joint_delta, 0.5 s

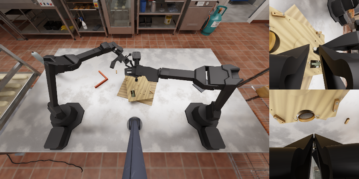R joints 71 25 78 -39 62 -100, 341 -2 909, 62 11 -78, -11 99 5, 2. L joints 39 34 68 55 78 -39, 365 9 920, -45 -67 -59, -72 -12 69, 15. Head 0 60. Camera -93 0 1412, 50 0 -87, 0 -100 0

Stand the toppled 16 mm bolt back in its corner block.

R501500500500500500498 L504502503502494499501
